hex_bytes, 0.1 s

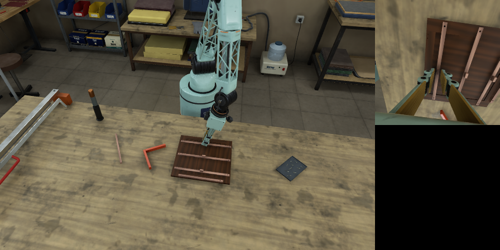R 101 1078 966, -24 97 5, -17 1 -99, 22. Base. Camera 1120, 0 70 71, 100 0 0

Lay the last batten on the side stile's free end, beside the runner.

7DB8027A080780181EDAB800800800
